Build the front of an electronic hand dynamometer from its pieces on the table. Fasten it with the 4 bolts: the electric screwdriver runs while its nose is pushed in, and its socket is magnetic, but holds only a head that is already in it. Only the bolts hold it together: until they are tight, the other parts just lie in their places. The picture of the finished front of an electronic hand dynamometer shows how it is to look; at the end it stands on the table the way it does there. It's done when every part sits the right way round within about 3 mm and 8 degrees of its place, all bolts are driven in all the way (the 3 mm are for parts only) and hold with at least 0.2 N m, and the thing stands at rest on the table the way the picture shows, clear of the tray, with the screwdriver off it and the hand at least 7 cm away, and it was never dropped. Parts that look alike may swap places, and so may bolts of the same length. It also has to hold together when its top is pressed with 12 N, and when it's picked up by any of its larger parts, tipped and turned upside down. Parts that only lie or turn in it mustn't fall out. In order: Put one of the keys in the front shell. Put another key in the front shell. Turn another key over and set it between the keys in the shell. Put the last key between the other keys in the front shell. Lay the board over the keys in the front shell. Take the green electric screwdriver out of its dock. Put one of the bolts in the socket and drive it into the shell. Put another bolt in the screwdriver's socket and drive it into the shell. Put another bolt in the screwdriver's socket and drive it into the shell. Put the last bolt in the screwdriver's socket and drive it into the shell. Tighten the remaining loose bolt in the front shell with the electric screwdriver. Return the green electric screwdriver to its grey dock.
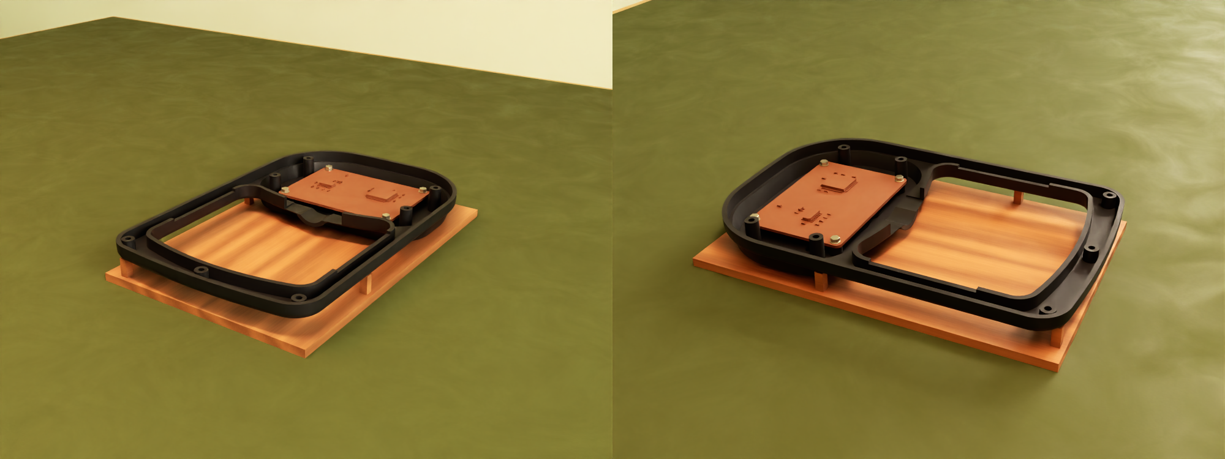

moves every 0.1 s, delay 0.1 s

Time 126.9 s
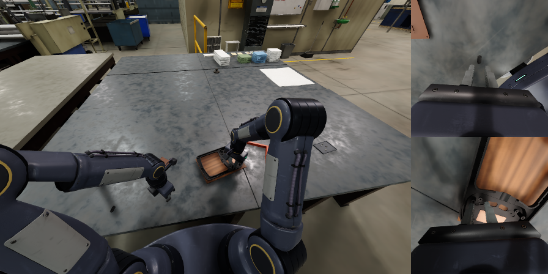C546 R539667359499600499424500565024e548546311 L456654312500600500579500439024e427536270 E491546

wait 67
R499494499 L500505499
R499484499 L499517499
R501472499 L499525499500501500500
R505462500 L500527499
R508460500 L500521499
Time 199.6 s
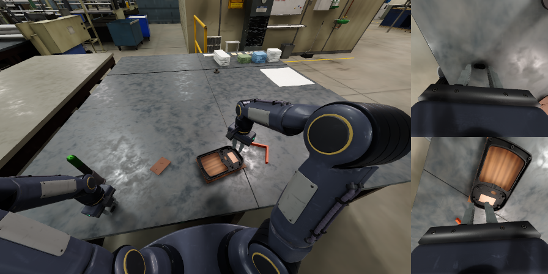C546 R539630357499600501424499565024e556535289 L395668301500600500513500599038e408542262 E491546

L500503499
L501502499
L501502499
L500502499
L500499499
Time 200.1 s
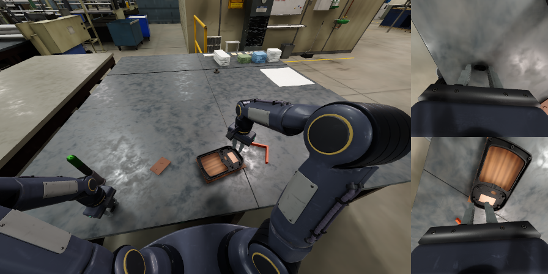C546 R539630357499600501424499565024e556535289 L395670301500600500513500599038e407543263 E491546

hold
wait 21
L501498500
L501497500
hold
hold
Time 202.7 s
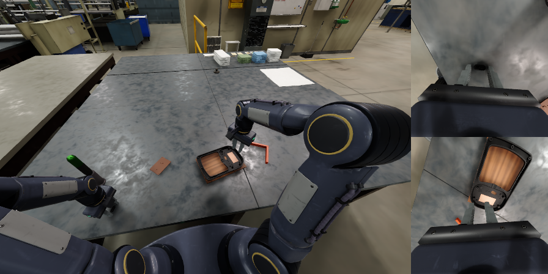C546 R539630357499600501424499565024e556535289 L395669301500600500513500599038e407542263 E491546

L500499500500500500486
hold
hold
hold
hold
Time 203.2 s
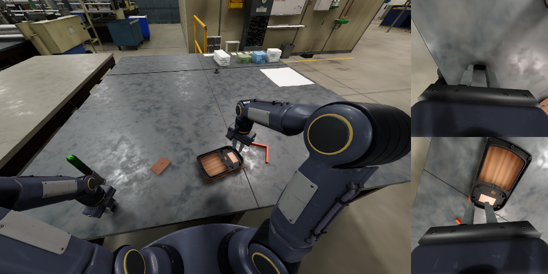C546 R539630357499600501424499565024e556535289 L395669301500600500513500599028e407542263 E491546

hold
L501499499500500501495
hold
L501499499500500500500
hold
hold
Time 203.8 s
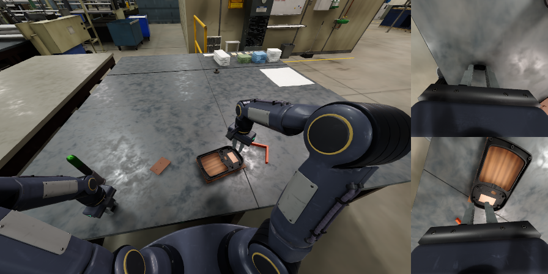C546 R539630357499600501424499565024e556535289 L395669301500600500513500599027e408542263 E491546

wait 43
R502500498 L501493500
R503500497 L502482500
R506499496 L509474504500499500500
R507499496 L522471510500497500500
R508499496 L533474516500496500500
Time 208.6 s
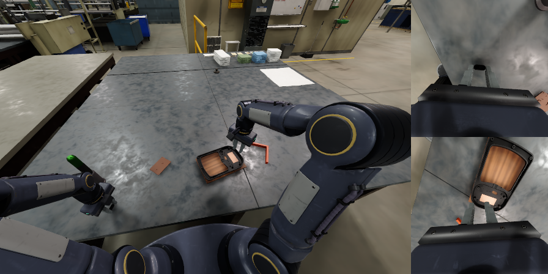C546 R540630356499600501424499565024e557535288 L397662302500600500512500599027e411540258 E491546

R508499495 L540480519500496500500
R509500494 L544484522500496500500
R510500493 L545486522500496499500
R511500493 L546488523500496499500
R512500493 L546490522500497500500
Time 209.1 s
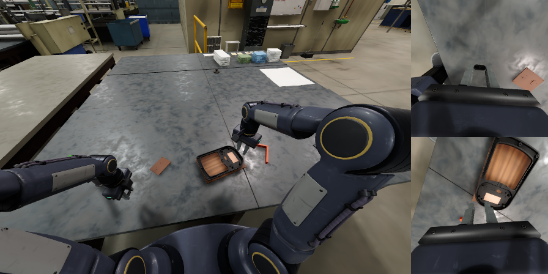C546 R544630354499600501424499565024e559534286 L418651313500600500504500600027e416537257 E491546

R514500492 L547491524500497500500
R514499491 L547492524500496499500
R514499491 L547492524500496499500
R514499492 L545493524501496500500
R514500492 L544494523501496500500
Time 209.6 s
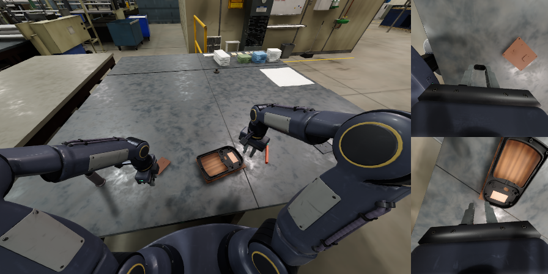C546 R551630350499600501424499565024e564534281 L443647326500600499498501600027e421538270 E491546

R514499492 L545495522500496500500
R513499492 L545496521500496499500e519508528
R513499492 L546498522501496499500
R512500492 L546499522501496500500
R511500492 L548499522500496500500
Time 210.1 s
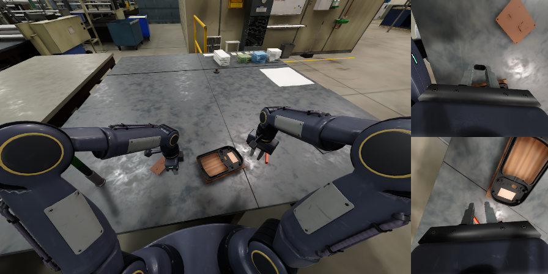C546 R559630346499600501424499565024e568534277 L468645338500600499490501599027e432541285 E491546

R510500493 L547499523500497500500
R509499494 L545500523501497500500
R508499494 L546502523501496499500e530518524
R506500494 L546503523501496499500
R505500495 L545503523500496500500
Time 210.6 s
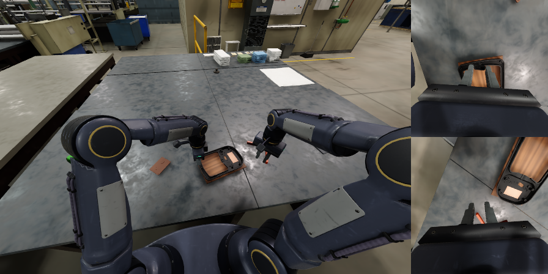C546 R564630343499600501424499565024e570534273 L493645351500600499483501599027e449549299 E491546

R505499496 L547503523500496500500
R504498497 L546506524501496499500
L543510523501496499500
L541515521501497500500
L537521519501498500500
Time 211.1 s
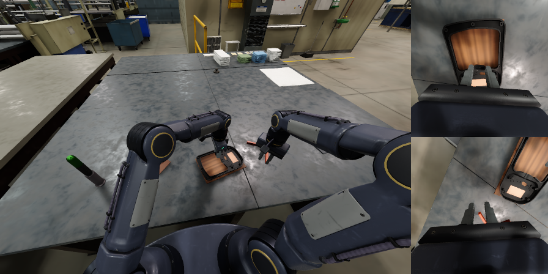C546 R566630341499600501424499565024e572534272 L518648364500600499475501597027e469564309 E491546

L527523514501498499500
L514524508
L504517503
hold
hold
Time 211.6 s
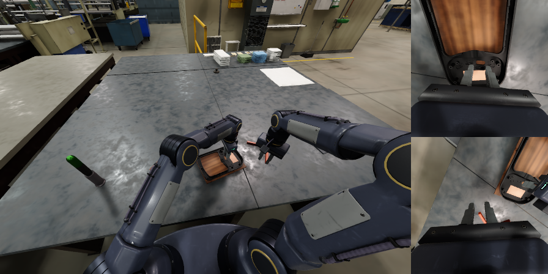C546 R566630341499600501424499565024e571534271 L530660371500600499473501596027e481579314 E491546

L499499499
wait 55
L499500499
L499504499
L498509500
L499510500
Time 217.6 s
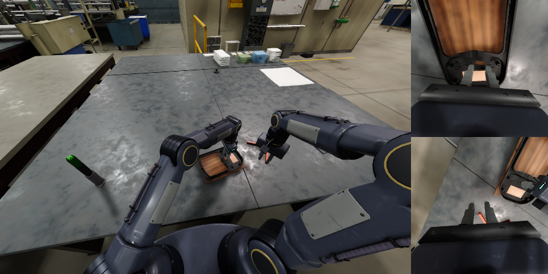C546 R566630341499600501424499565024e571534272 L530661371500600499473501596027e481580314 E491546

L500508500
L499505500
L499504499
L499503499e498505503
L499502499
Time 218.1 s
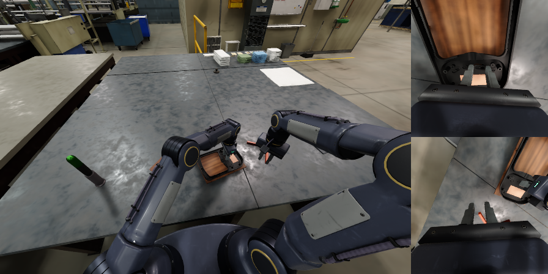C546 R566630341499600501424499565024e571534272 L530665371500600499473501596027e482582315 E491546

L499501499
hold
hold
hold
L499501499
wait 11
L499501498500500500515
L498501498500500500504
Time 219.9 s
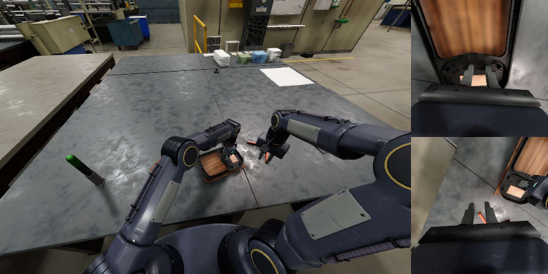C546 R566630341499600501424499565024e571534272 L530666371500600500473500596027e481583316 E491546

hold
hold
hold
hold
hold
hold
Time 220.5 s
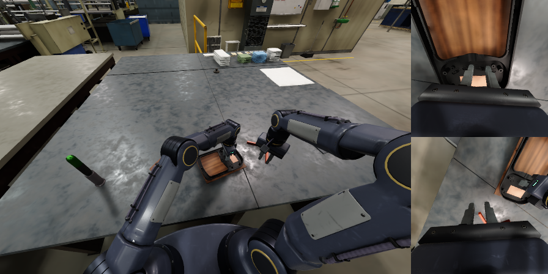C546 R566630341499600501424499565024e571534271 L530666371500600500473500596028e481582315 E491546

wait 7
L500499499500500500492
hold
hold
hold
hold
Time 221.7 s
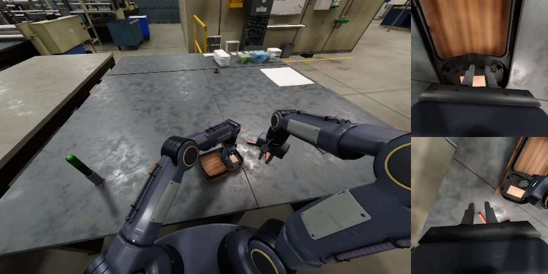C546 R566630341499600501424499565024e571534271 L530666371500600499473501596023e481582315 E491546

hold
hold
hold
hold
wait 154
L499496499
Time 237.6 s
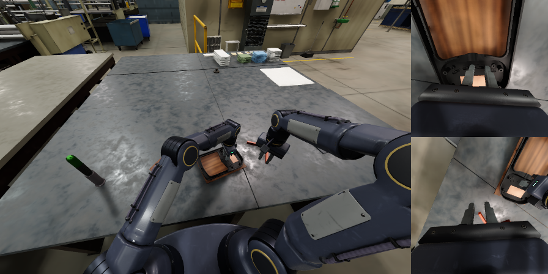C546 R566630341499600501424499565024e571534271 L530666371500600499473501596023e481582315 E491546

L499484499
L497471499500503500500
L490459498500508500500
L481455495500512500500
L473453493500513500500
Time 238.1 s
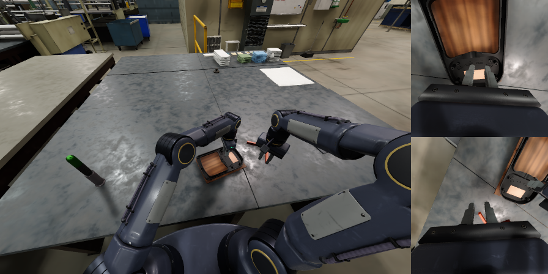C546 R566630341499600501424499565024e571534271 L527653371500600499480501598023e479577314 E491546

R496500499500499500500 L467457491500514500500
R485501501500494500500 L461460490500514500500
R472501502500489500500 L458464489500514500508
R460501503500486500500 L457467489500514500500e462475487
R453501504501483500514 L456470489499514501500
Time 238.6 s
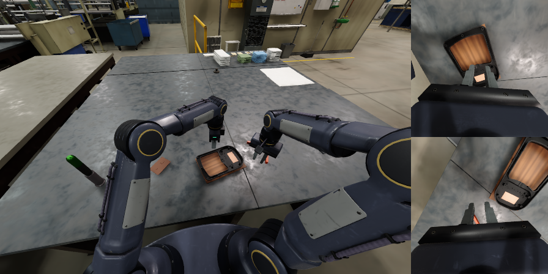C546 R558630342499600500418499557024e570534273 L508631366500600500506500600023e462558306 E491546

R449502506501481500500 L454472489499514501500
R449503506500481500526 L452473489500514500507
R450505506500481500500 L451474489500514500500
R450506505500481500537 L451475489499514500500
R449506506500481501500 L451477488499514500500
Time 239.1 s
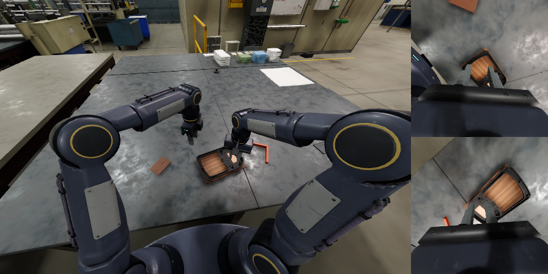C546 R531633346500600500403500524024e560534283 L483617361500600500533500594038e443548296 E491546

R448506506500482501540 L451479488500514500507
R448506506500481501529 L451481488500514501500
R450506505501481500526 L451482488500514501500
R451506505501481500500 L451484488500514500500e475495480
R451506506500481501511 L450484488500514500507
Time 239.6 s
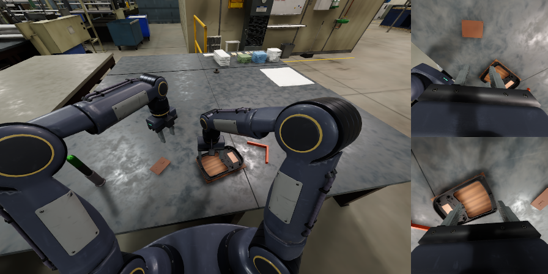C546 R503636349500600500401500489084e545537294 L456606354500600500557500582045e428542283 E491546

R452507507500482501500 L449486488500514500500
R453509507500481500515 L448487487499514501505
R452509507501481500500 L448489486499514501500
R453509508501481501500 L448491487500514500500
R452510506500481501500 L448492488500514500500
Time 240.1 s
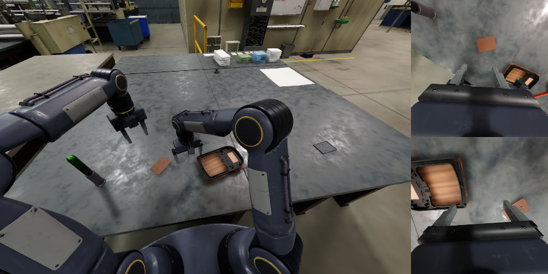C546 R477641353500600500411500455110e529544304 L429600348500600500576500564057e418540271 E491546

R452511505500481501500 L450493488500514501500
R453512505501482501500 L451495487500514501500
R454514505501482500500 L450497486500514500500
R455517505500481500500 L450499487500514500500
R457521506500482501500 L449502488500514501500
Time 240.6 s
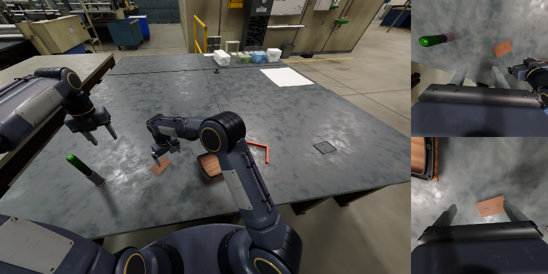C546 R450648356500600500433500426110e511558313 L400598341501600500591499542057e413540264 E491546

R464526505500486501500 L449504488500514501500
R472530503500490501500 L448507487500514501500
R485529502 L450509487500512500500
R496522500501499501500 L456510488500509500500
R501511499 L464510490500505501500
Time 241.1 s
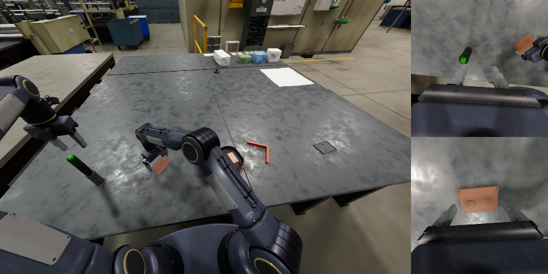C546 R436663358500600499448499414110e497576317 L373602335501600500598499519057e407543263 E491546

R502503499 L473509492
L487505496
hold
hold
hold
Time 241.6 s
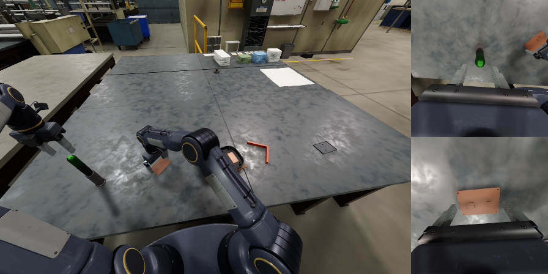C546 R436665358499600500448500414110e497576318 L363605333501600500599499516057e404545265 E491546

hold
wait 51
R501501499
R501506499
R502509500
R502509500
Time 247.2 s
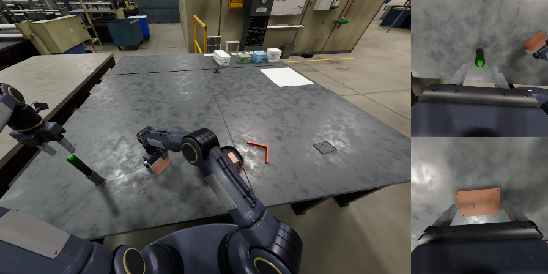C546 R436667358499600500448500414110e497577318 L363605333500600500599500516057e404545265 E491546

R501507499
hold
hold
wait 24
R502500500
R502500500500500500486
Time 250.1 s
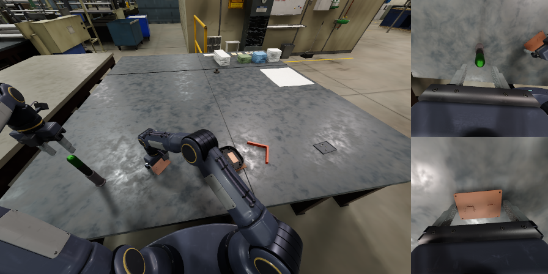C546 R436669358499600500448500414110e496578318 L363605333500600500599500516057e404545265 E491546

hold
hold
hold
hold
hold
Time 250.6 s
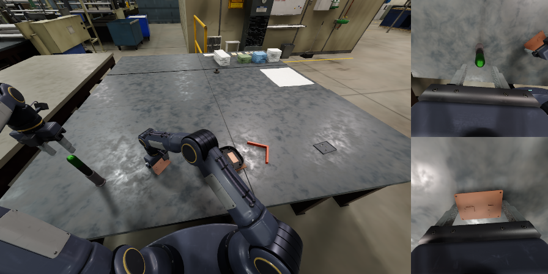C546 R436670358499600500448500414102e496579318 L363605333500600500599500516057e404545265 E491546

R501500499500500500494
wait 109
R501493500500501500500
R502482500500503500500
R509471500501510500500
R521465501501520500500
R534467503500526500500
R543473504500529499500
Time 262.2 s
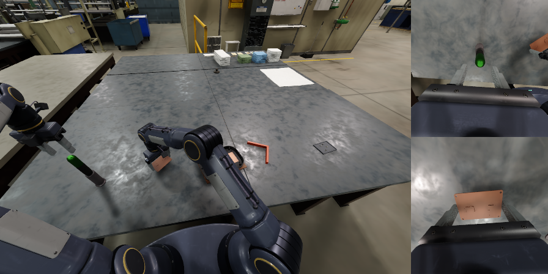C546 R440659359499600501435500424102e500571316 L363605333500600500599500516057e404545265 E491546

R548479505500529499500
R550484505500529499500e525473490
R551487505500529500500
R550488505501529500500
R550489505501529499500
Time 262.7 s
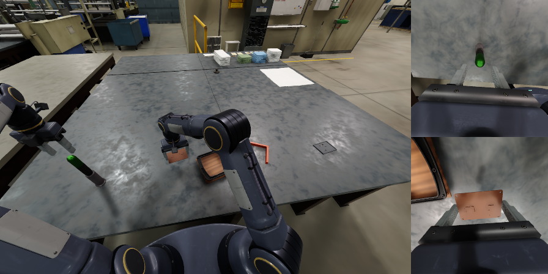C546 R465649362500600501405500469102e515555311 L363605333500600500599499516057e404545265 E491546

R551491505501529499500
R552494505501529499500
R551497505500529500500
R550499505501529500500
R550500506501528499500
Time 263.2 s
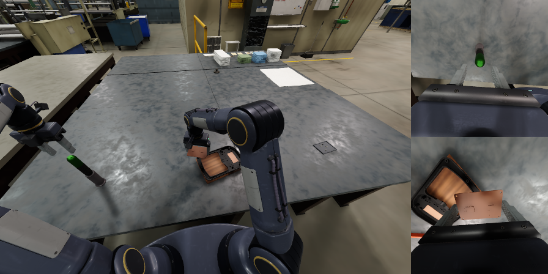C546 R493645365501600502403501524102e527546307 L363605333500600500599499516057e403545265 E491546

R550501506501528500500
R551503506501529500500
R551506506501529500500
R550510506501529500500
R547516505502527500500
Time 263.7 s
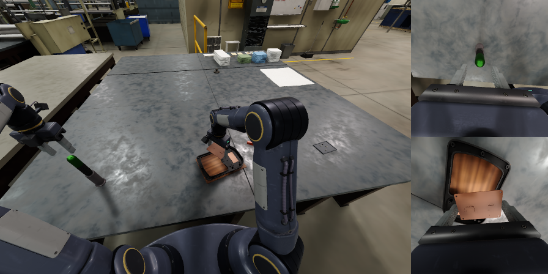C546 R520647369502600502430500571102e536543306 L363605333500600500599500516057e403545265 E491546

R540522504501523499500
R530526502501516499500
R516526501501507500500 L501499499
R506519499
R501508499
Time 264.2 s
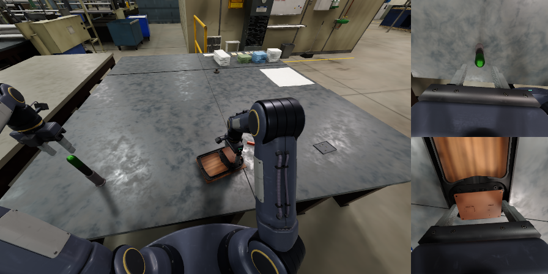C546 R538659371504600503459499591102e538547312 L363605333500600500599500516057e403545265 E491546

R500501499500500500500
hold
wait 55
R501500499
R500506498
R500513497499500500500
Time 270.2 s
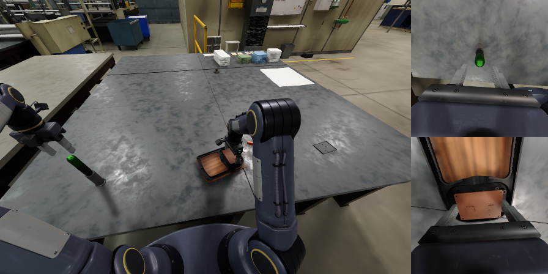C546 R538661371504600503459499591102e538548313 L363605333500600500599500516057e403545265 E491546

R500512498
R500506499
R501502499
R501501499
hold
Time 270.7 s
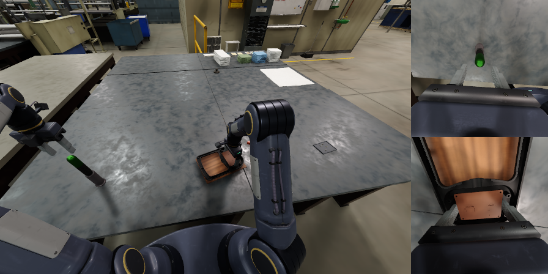C546 R538666370504600502459500591102e537550315 L363605333500600500599500516057e403545265 E491546

hold
hold
hold
R501500500
hold
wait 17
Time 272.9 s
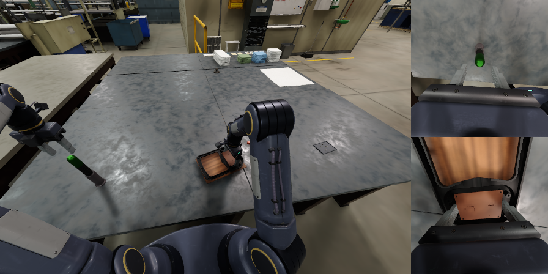C546 R538666371504600502459500591102e537550316 L363605333500600500599500516057e403545265 E491546

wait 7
R500499499
R500498498
hold
hold
R501501499
hold
R501501499
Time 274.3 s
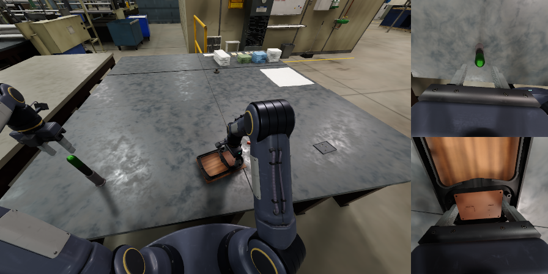C546 R538666370504600502459500591102e537550315 L363605333500600500599500516057e403545265 E491546

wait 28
R500500500
R500499500
hold
hold
R501500500
R501501500
hold
R500501499
hold
hold
hold
hold
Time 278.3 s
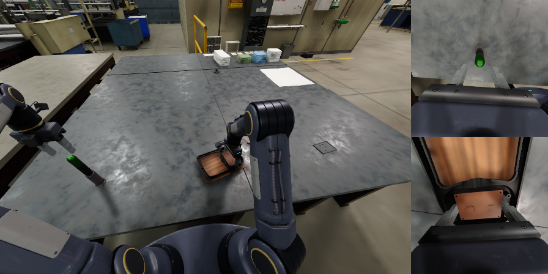C546 R538666371504600502459500591102e537550316 L363605333500600500599500516057e403545265 E491546

hold
hold
hold
hold
hold
hold
hold
hold
hold
R501501499
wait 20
R501501499500500500514
R501501499500500500506
hold
hold
hold
hold
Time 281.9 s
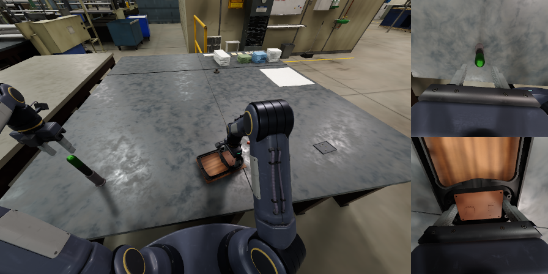C546 R538667370504600502459500591108e537550316 L363605333500600500599500516057e403545265 E491546

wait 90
R501497499 L501501499
R500487499 L500508499e496503499
R500476498500498500482 L500512499
R500466495500492501500 L501508499
R502459491499486501460 L501502499
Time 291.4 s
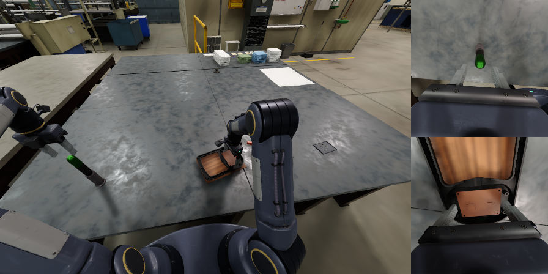C546 R538661370504600502458500591108e538548313 L363608333500600500599500516057e402546264 E491546

R503458485499483501460
R502457481499482502460
R502459479498482502465
R502462479498484501500
R502470482499488501500
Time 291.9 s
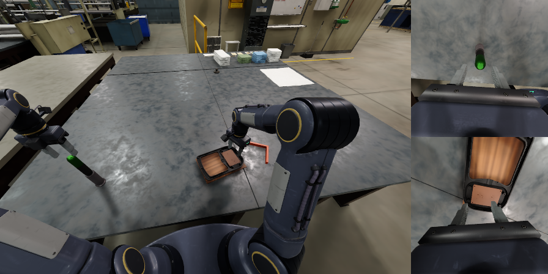C546 R538639362500600501433499574046e549538297 L363609333500600500599500516057e402546265 E491546

R501479486500493501500 L501499499
R501490492500497500500
hold
hold
hold
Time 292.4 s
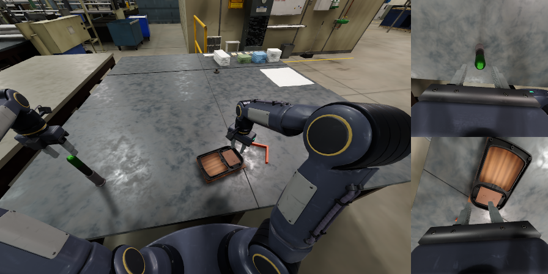C546 R539630357499600501424499565040e555535288 L363609333500600500599500516057e402546265 E491546

hold
hold
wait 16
L501505499
L502514499
L502523499
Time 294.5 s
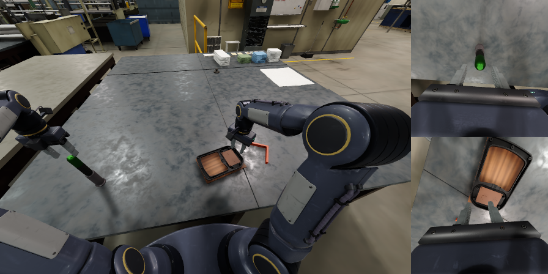C546 R539630357499600501424499565040e555535288 L363611333500600500599500516057e402546265 E491546

L501529499
L500531499
L500532499
L500528499
L501523499
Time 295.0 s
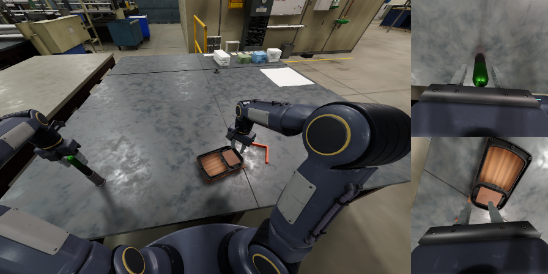C546 R539630357499600501424499565040e555535288 L363627333500600500599500516057e400548266 E491546

L501514499
L501505499
hold
hold
hold
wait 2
